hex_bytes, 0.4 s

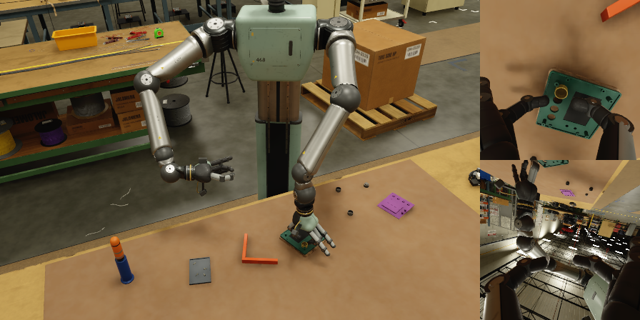R -67 917 1174, 99 10 7, -10 29 95, 36, tips 0 -28 129, 23 102 129, 0 26 131, -23 100 131. L 189 1148 1034, 5 100 -5, -81 7 59, 30, tips 0 25 129, 23 -103 129, 0 -23 130, -23 -103 129. Base. Camera 1190, -3 59 81, 100 5 0

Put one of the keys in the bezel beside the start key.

800800800800800800B688008008008008008008008008008008008008067F0718800800800C15800800800800800800800800800800800800800800800
